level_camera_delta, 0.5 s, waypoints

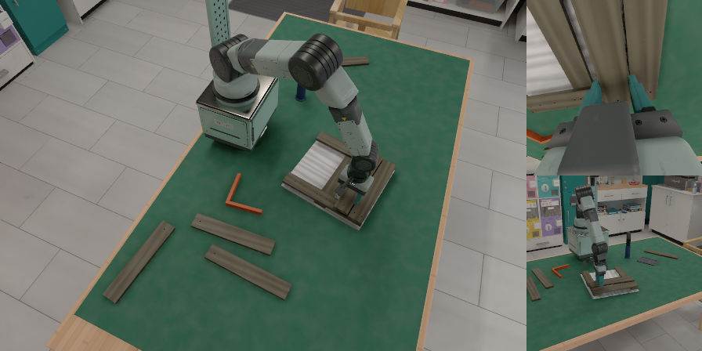R 293 1047 626, 0 100 0, 82 0 -57, 51. Camera 1108, 0 83 56, 100 0 0

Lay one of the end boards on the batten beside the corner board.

R502506499500500500490
